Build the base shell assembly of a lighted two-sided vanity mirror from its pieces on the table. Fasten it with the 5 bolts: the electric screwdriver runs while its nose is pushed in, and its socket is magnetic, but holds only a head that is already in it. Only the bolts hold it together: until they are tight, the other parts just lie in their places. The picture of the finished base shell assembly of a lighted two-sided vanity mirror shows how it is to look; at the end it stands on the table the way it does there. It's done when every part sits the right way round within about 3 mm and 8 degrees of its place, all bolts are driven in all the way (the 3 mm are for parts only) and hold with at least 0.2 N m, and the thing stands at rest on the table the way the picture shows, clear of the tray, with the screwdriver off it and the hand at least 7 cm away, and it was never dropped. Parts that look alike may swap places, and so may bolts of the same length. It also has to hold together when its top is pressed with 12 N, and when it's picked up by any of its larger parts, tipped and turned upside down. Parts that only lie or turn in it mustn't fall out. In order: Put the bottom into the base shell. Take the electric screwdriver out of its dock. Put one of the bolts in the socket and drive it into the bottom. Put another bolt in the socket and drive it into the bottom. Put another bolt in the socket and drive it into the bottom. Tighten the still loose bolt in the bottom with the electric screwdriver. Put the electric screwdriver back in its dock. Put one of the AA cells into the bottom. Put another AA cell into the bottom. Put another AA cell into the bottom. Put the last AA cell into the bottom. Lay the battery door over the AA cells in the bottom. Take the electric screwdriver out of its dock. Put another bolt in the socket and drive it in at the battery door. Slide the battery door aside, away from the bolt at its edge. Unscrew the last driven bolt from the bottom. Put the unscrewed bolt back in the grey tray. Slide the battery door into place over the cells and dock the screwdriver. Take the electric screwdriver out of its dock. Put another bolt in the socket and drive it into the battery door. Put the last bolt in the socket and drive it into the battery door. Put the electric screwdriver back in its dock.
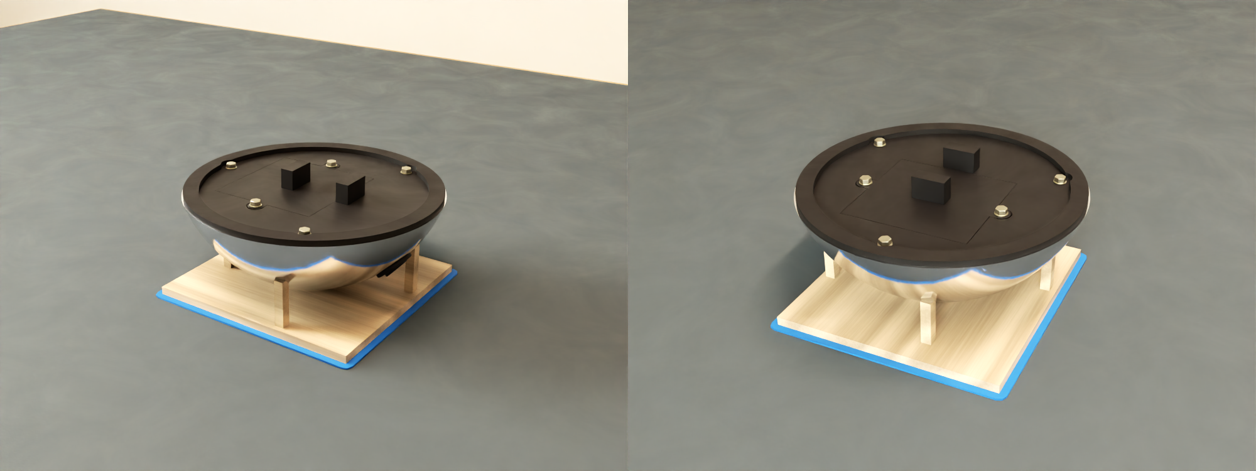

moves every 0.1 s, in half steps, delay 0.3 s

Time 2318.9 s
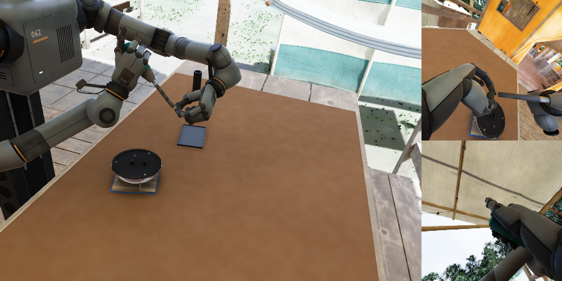C534 R455580482513471595553421468000t571593578i524539589m506530577r488528572e361646412 L483620461411539476467483593000t517459607i524449609m506455565r487458558e464606562

L496498501
hold
hold
hold
hold
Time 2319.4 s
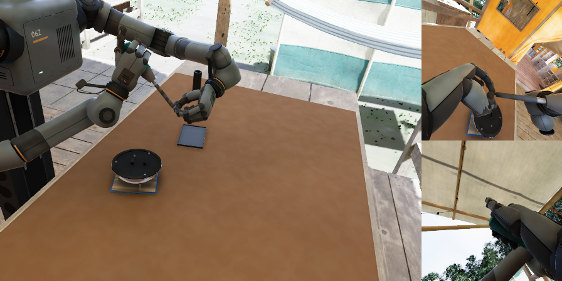C534 R455580483513471595553421468000t571593578i524539589m506530577r488528572e361646412 L482619461410537476468481593000t517459607i524449609m506455565r487458558e463606562

hold
hold
hold
hold
L498498501
hold
hold
L498498501
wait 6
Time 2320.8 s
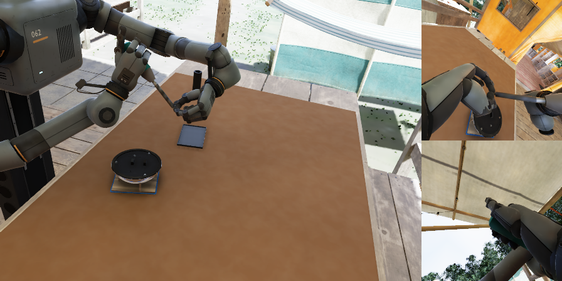C534 R455580483514471595553421468000t571593578i524539589m506530577r488528572e361646412 L482619461410537476468481593000t517459607i524449609m506455565r487458558e463606562

hold
L498500501
L496500501
L496500501501498496500
L496498499501496491500
Rr500501494 L498496501500494487500
L498496501500494483500
L499496503501492480500
L499494503501492478500
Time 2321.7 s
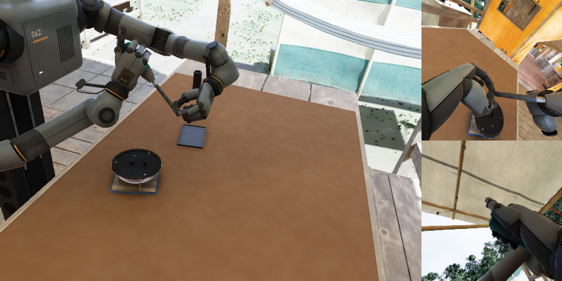C534 R455580483514471595553421468000t571593578i524539589m506530577r488528572e361646412 L481619461413541475465482592000t517459607i524449609m506455565r487458558e463605564

L501494502501492480500
L500496500500494487500e500486519
L500498500500496494500
Rm500501493
hold
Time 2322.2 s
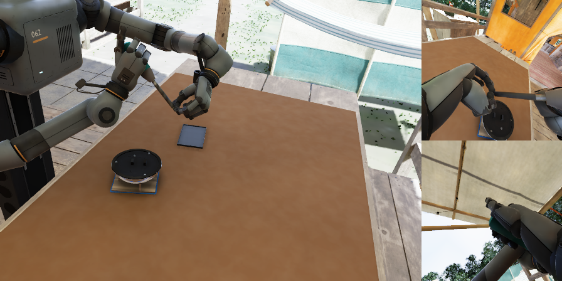C534 R455580483514471595553421468000t571593578i524539589m506530577r488528572e361646412 L482619461423556470456488589000t517459607i524449609m506455565r487458558e463603570

hold
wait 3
L499498503496496499500
L499498503492492501500
L497500503487486505500
L497500503481482507500
